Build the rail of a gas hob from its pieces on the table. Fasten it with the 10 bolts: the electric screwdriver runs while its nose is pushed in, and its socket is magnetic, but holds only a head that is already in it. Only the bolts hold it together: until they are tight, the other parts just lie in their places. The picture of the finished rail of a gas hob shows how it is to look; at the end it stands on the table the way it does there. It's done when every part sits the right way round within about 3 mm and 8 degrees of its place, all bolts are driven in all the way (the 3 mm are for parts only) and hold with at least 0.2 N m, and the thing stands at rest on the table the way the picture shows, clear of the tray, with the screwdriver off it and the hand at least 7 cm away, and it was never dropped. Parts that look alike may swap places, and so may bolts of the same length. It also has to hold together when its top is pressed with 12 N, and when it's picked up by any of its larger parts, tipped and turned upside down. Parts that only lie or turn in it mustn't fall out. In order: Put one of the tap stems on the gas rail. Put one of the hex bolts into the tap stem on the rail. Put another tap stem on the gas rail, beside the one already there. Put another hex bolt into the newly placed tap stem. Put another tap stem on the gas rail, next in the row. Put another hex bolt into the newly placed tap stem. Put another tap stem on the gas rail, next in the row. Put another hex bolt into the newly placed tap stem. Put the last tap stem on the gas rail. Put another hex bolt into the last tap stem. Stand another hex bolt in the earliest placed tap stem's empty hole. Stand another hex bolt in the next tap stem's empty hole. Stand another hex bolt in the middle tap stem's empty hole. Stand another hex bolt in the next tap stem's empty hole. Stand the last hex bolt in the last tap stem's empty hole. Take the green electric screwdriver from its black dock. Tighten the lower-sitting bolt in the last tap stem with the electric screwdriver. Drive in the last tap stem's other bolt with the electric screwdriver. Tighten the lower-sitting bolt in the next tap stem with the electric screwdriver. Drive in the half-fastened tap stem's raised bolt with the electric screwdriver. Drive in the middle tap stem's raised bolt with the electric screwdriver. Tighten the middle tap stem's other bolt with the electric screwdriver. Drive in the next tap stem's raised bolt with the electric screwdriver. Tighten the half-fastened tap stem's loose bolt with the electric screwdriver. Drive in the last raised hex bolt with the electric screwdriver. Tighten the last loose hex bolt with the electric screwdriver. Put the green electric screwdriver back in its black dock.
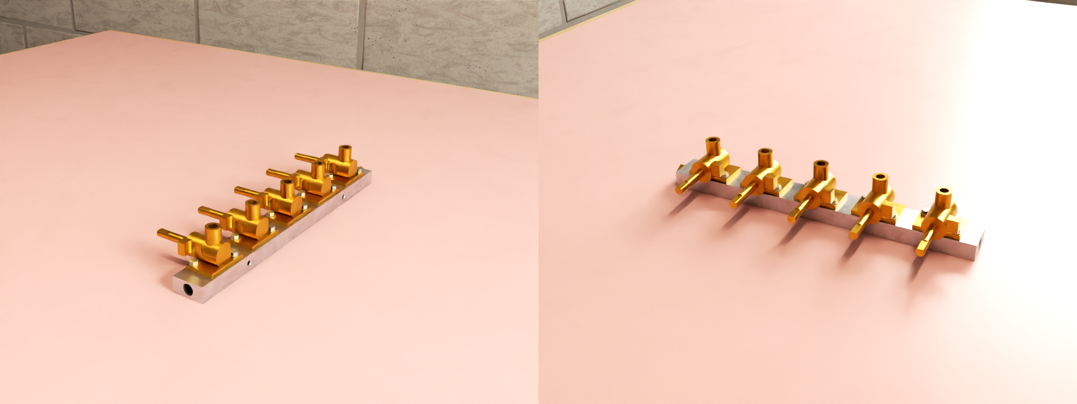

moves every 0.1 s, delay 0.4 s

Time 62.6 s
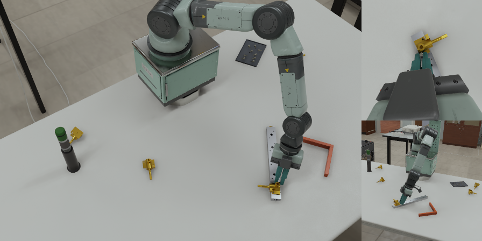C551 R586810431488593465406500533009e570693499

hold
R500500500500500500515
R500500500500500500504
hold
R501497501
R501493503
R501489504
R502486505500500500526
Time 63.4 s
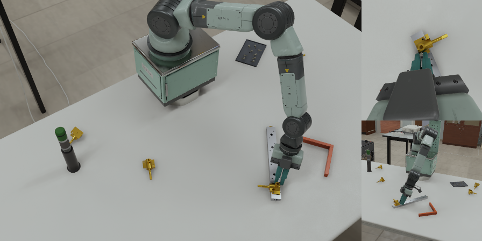C551 R586811431488593465406500533015e570694499

R502488505
R501490504
R501494502
hold
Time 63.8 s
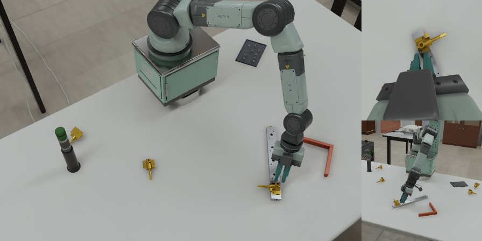C551 R586807432488593465406500533013e570691500

R500500500
hold
hold
hold
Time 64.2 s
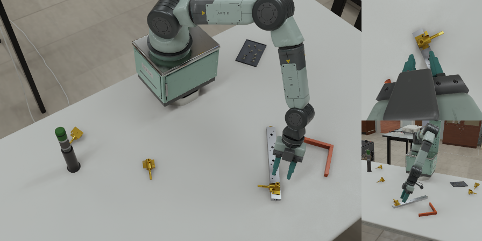C551 R587804433488593465406500533039e570688502

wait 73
R499498500500500500515
R498491499500499500500
R493483498501496501500
R480478497502493504500
R468478496504489508500
R458481495506485510500
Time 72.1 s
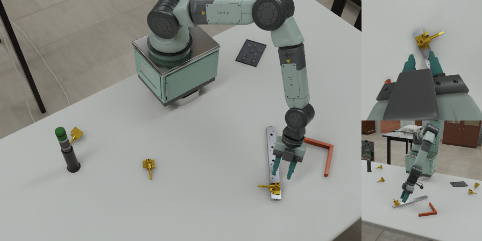C551 R586803433488593465406500533039e569687502

R453486494508482511500
R450490494509480512500
R452494496509479512500
R453496497509478512500
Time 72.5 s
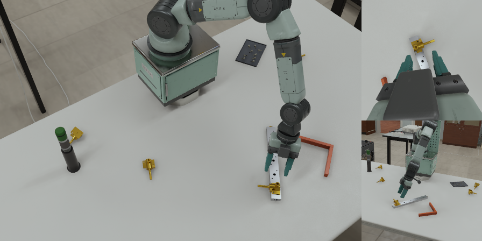C551 R578795432486593466403493523054e564679500

R454496498510477512500
R456497500511476511500
R457498502512476510500
R457498503512477510500
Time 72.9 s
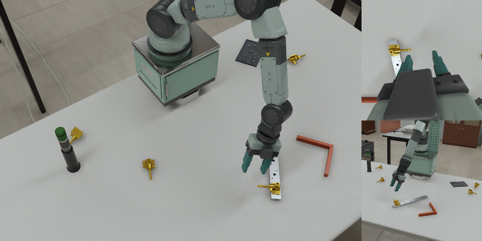C551 R558790430479594472403476493054e554671493

R458499504512477509500
R459500506513477508500
R458501508513476508500
R458502511514476508500
